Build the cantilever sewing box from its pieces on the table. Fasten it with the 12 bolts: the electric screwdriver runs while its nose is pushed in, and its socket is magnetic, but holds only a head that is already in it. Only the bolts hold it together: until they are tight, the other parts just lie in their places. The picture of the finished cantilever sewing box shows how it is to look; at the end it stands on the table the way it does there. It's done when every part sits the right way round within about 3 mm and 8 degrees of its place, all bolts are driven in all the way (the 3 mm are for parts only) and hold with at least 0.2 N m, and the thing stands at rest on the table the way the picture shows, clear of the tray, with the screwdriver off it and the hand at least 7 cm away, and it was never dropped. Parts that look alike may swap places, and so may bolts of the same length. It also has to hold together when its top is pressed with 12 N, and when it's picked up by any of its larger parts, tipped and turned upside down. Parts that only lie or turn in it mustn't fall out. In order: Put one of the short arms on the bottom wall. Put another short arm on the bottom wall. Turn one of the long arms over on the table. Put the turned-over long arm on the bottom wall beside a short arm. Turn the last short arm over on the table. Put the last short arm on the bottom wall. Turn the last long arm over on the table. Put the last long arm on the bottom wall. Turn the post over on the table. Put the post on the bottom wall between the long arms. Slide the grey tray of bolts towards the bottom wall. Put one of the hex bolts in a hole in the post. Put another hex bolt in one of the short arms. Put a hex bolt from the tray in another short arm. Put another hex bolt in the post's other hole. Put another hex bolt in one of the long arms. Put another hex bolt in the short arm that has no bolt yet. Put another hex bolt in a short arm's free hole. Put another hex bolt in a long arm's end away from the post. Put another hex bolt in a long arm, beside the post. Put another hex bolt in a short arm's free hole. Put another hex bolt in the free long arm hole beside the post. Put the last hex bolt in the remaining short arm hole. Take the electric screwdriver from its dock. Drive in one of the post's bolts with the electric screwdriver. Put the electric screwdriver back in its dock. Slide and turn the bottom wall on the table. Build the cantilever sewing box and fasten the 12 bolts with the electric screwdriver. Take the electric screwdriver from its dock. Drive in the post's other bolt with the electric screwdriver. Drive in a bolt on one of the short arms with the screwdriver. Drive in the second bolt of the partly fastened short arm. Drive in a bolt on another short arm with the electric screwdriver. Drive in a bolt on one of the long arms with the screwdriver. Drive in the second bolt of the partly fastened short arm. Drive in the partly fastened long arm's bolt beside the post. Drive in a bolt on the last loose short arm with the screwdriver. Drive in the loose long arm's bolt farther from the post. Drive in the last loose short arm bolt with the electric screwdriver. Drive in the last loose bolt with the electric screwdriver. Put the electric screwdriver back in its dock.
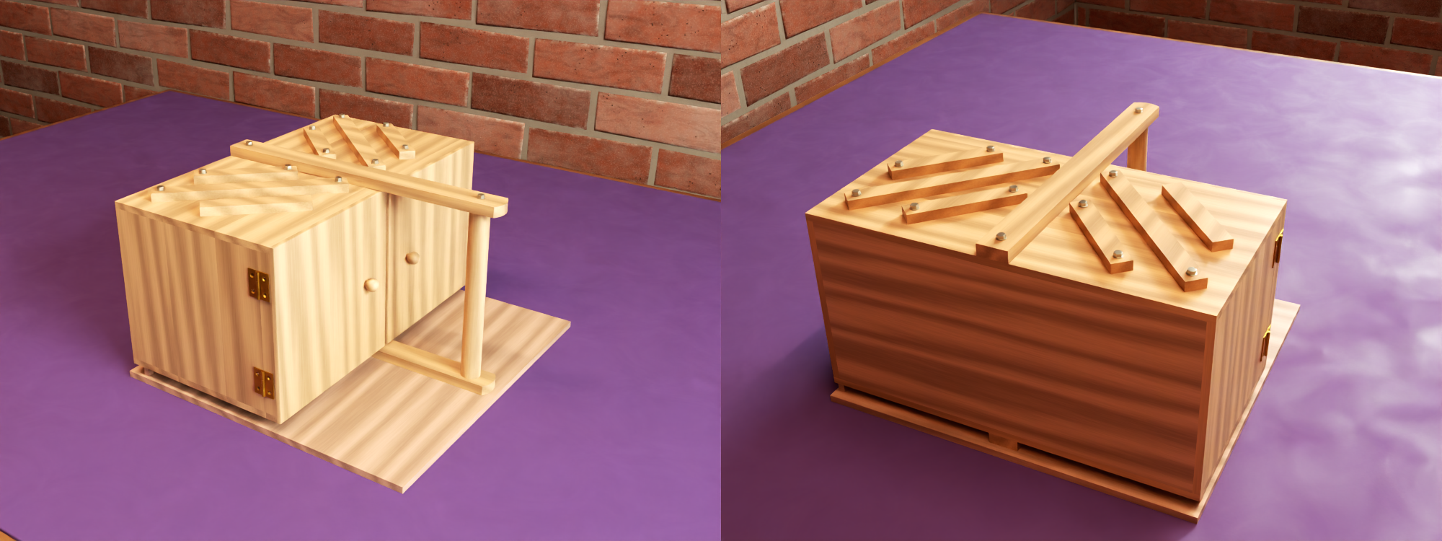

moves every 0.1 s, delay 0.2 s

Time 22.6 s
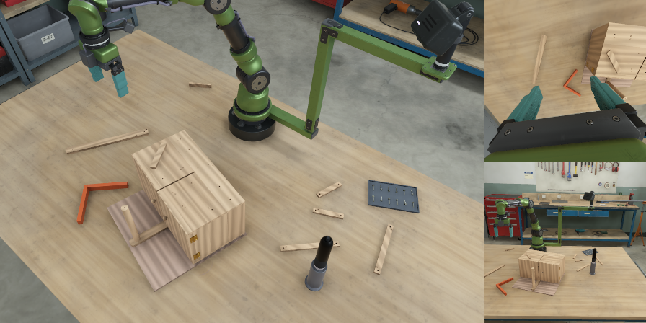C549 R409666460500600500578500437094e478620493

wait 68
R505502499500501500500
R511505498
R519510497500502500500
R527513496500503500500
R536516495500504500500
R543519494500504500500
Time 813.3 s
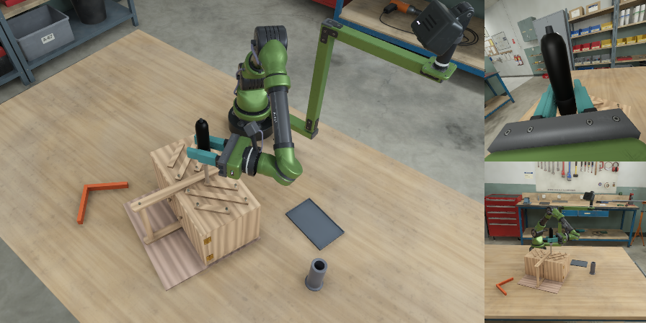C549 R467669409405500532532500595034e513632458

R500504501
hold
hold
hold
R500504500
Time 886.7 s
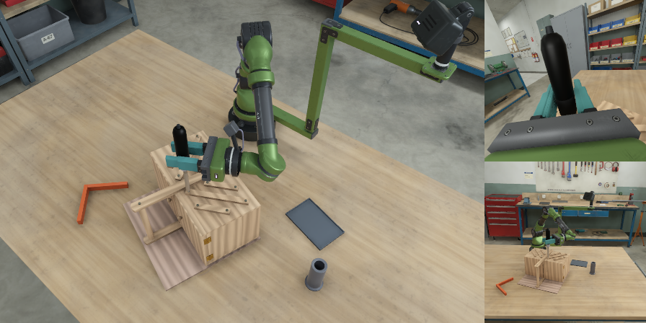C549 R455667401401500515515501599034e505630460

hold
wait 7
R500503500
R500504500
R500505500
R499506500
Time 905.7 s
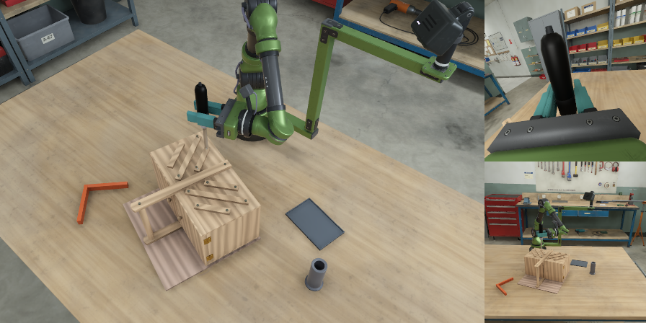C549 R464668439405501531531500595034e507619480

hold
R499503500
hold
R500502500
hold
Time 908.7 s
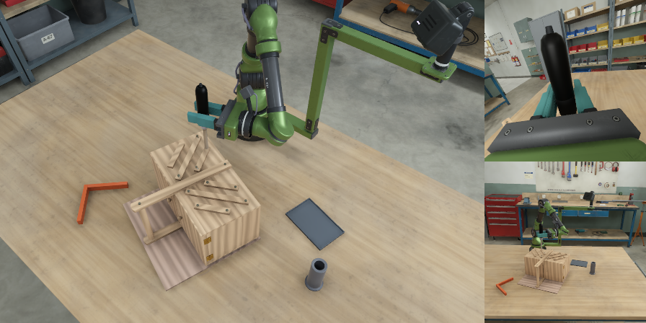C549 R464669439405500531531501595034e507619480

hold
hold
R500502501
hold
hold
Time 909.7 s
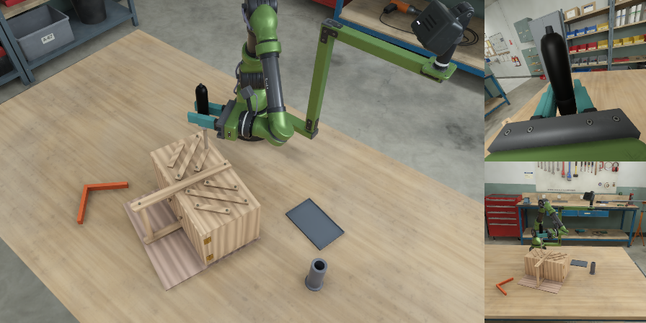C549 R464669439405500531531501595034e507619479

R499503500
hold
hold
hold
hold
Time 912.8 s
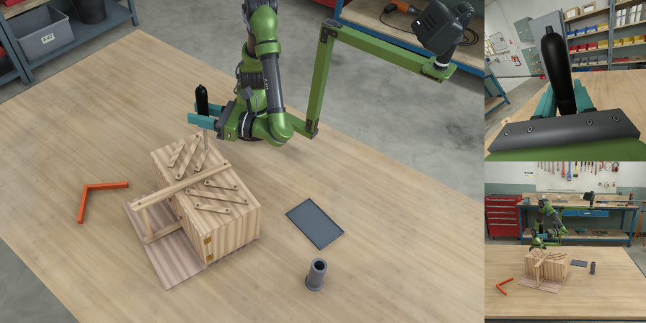C549 R464670439405500531531500595034e507619479

hold
R500501500
R500498500
R500494501
R499491501
R499489500
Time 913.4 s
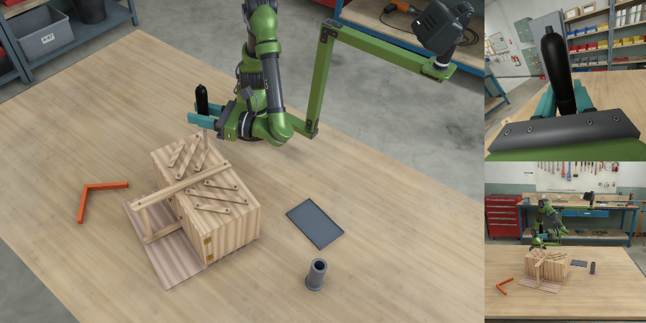C549 R464669439405500531531500595034e508619479

R501491499
R501494500
hold
hold
hold
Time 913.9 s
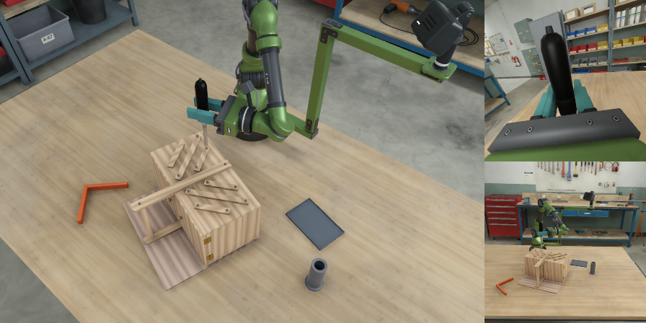C549 R464665439405500532532501595034e508618482

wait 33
R499499502500501500500
R497499506500503500500
R494498512500505500500
R492498518500507500500
R491498521500508500500
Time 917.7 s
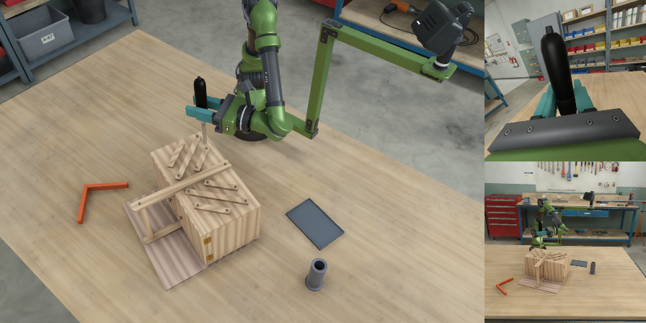C549 R463665442407500536536501593034e507618483

R490499520500508500500
R492500515500506500500
R495500510500504500500
R498500505500503500500
hold
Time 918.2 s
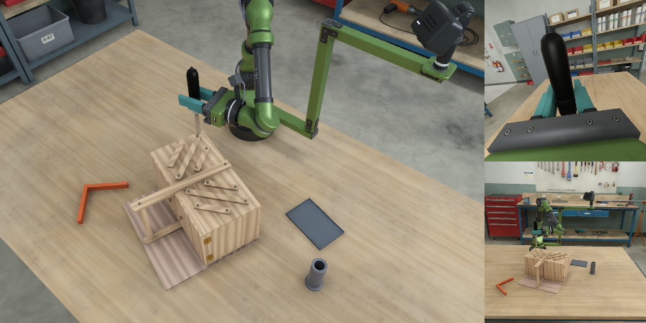C549 R459664450411500546546501589034e506617485

hold
hold
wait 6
R499500499
R498501499
R498502499
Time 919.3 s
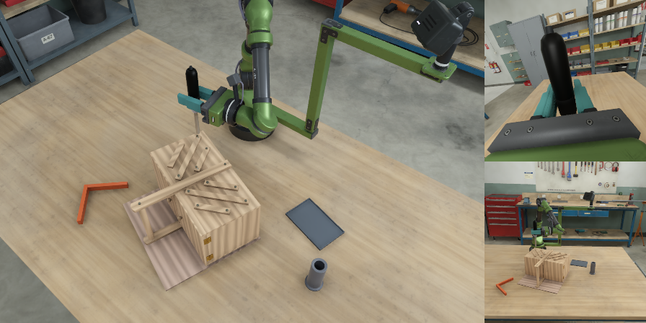C549 R458665451412500548548501588034e506617485

R499502499
R500502499
R500502500
R500502500
R500502500
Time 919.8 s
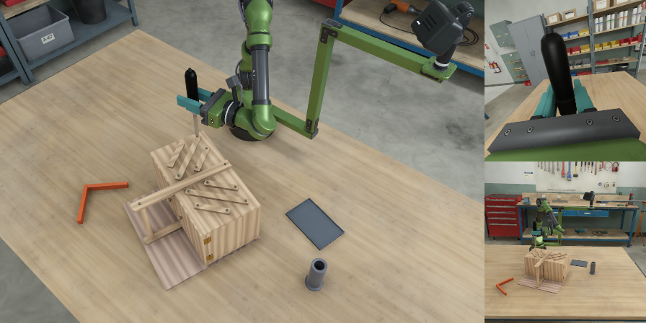C549 R458666451412500548548501588034e506618484

R500502500
hold
R501500501
R501500501
R501501501
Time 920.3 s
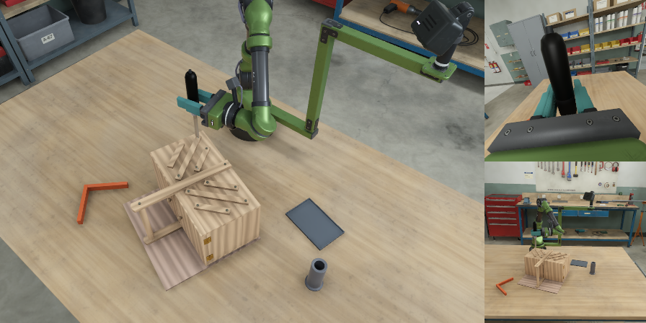C549 R458667451412500548548501588034e506618484

R500502500
R500503500
R500503500
R500503500
R500504500
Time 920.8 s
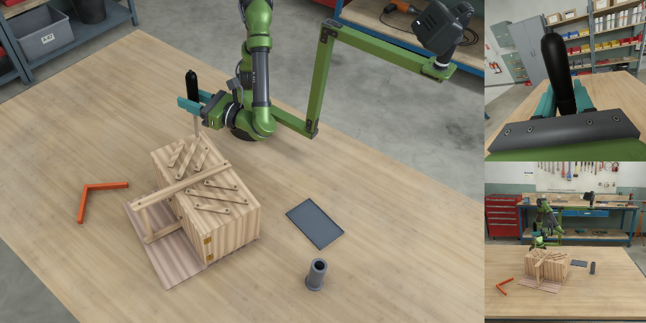C549 R458667451412500548548501588034e506618483

hold
R501502500
hold
hold
R501502500500500499500
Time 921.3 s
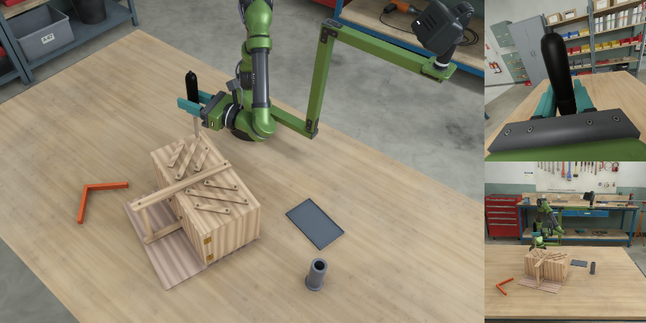C549 R458668451412499548548501588034e506618483

hold
hold
hold
hold
hold
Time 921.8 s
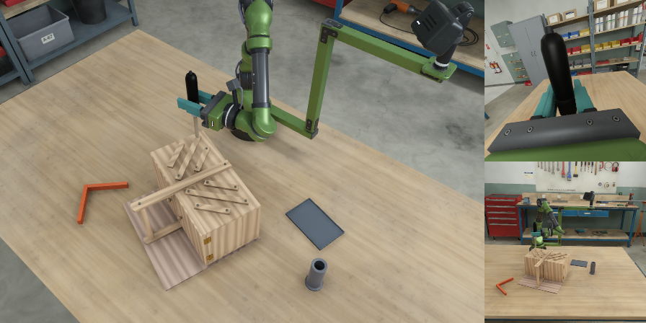C549 R458667450412499547547501588034e506618483

R501500501
R501499501
R500498501
hold
R499498499
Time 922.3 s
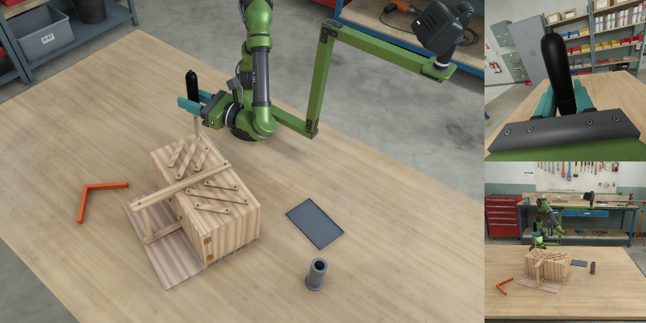C549 R458667451412500548548500588034e506618483

R499499499
hold
R500500500
R501500501
hold
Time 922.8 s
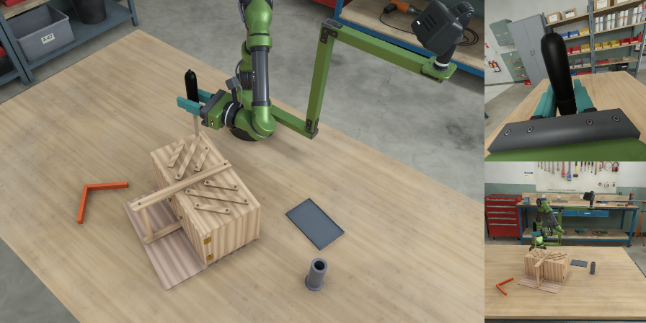C549 R458667451412500548548500588034e506618484

hold
R500501500
R500503500
R500503500
R500503500
hold
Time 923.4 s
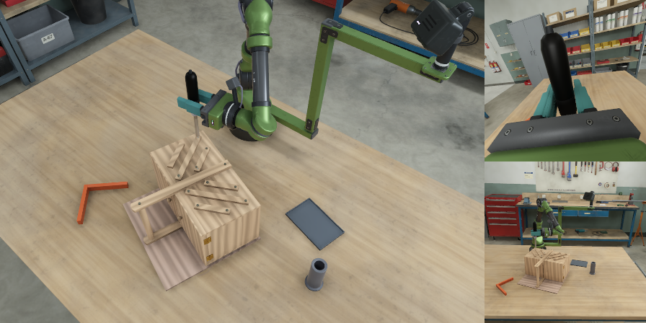C549 R458667451412500547547500588034e506618483

hold
hold
hold
hold
hold
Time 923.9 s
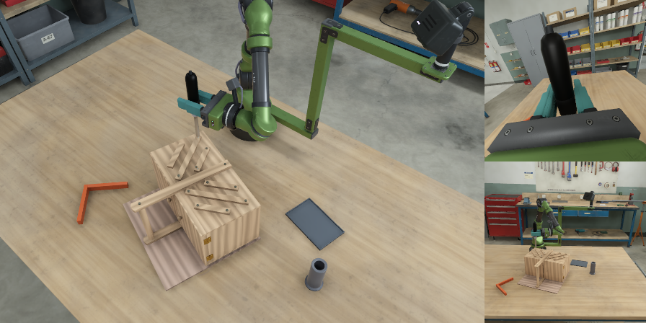C549 R458668451412501547547500588034e506618483

hold
hold
hold
hold
R500503500
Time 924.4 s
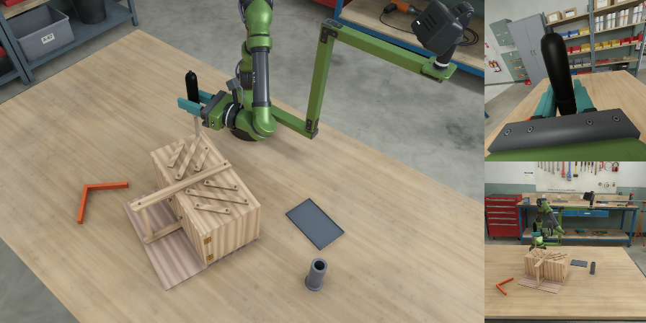C549 R458668451412501547547500588034e506618483

R500504500
hold
hold
hold
R500503501
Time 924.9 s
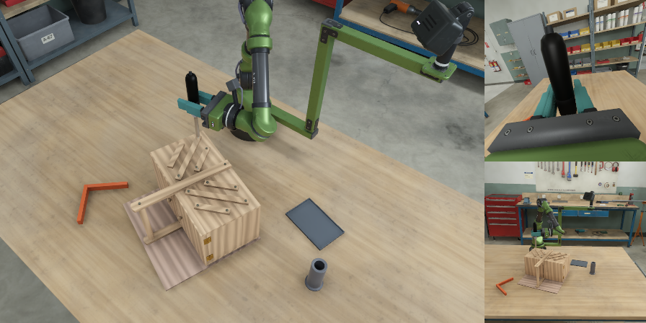C549 R458668451412501547547500588034e506618483

hold
hold
hold
hold
hold
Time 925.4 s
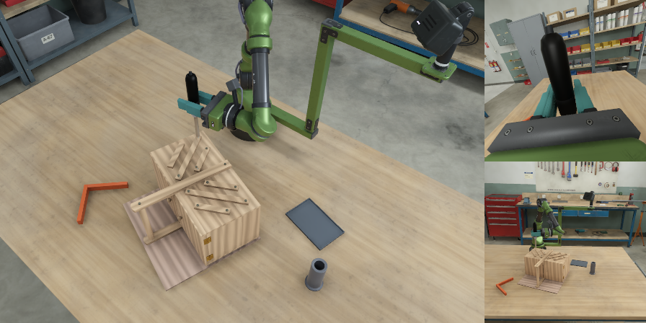C549 R458668451412500547547500588034e506618483

hold
R500503501
hold
hold
hold
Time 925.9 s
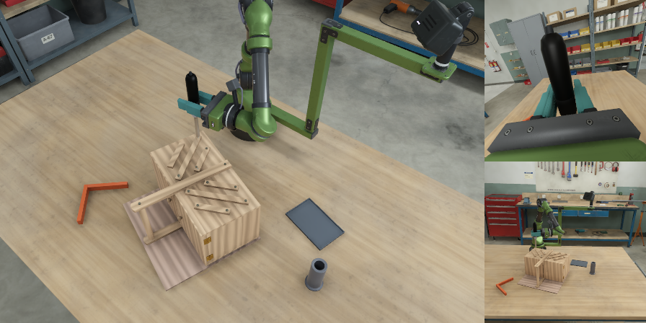C549 R458668451412500547547500588034e506618483

R500503500
hold
hold
hold
R500503501
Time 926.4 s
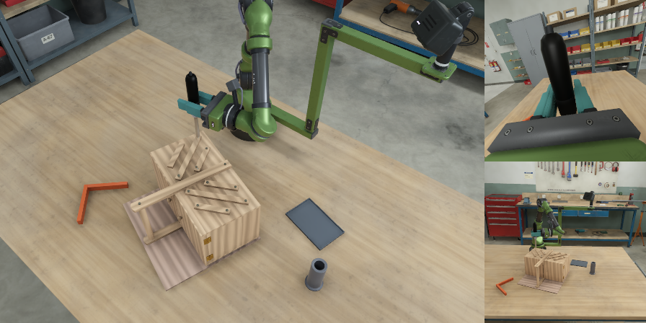C549 R458668451412500547547500588034e506618483

hold
hold
hold
hold
hold
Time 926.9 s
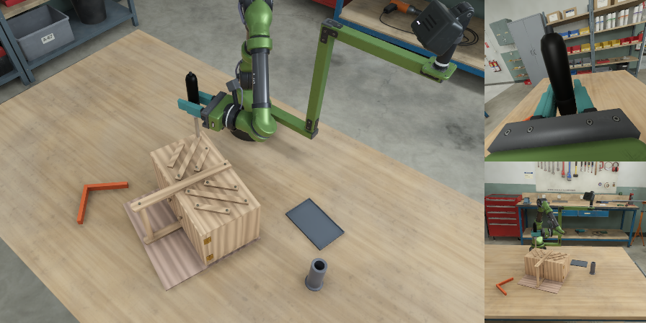C549 R458669451412501547547500588034e506618483

hold
hold
hold
R500503500
hold
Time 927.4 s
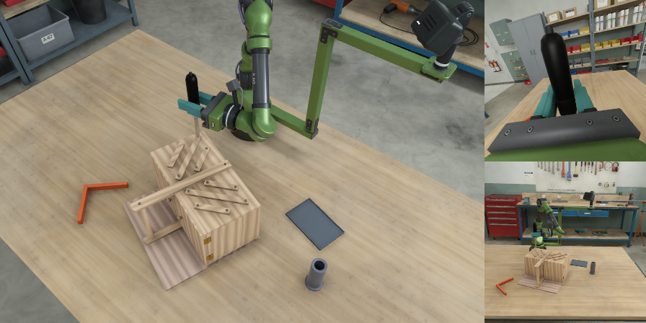C549 R458669451412501547547500588034e506618483

hold
R500503501
hold
hold
hold
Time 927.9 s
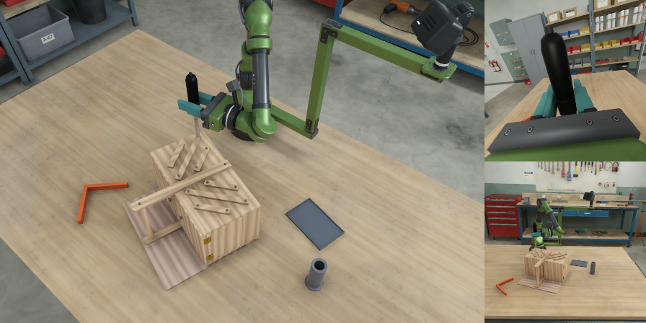C549 R458669451412501547547500588034e506618483

hold
hold
hold
hold
R500502500
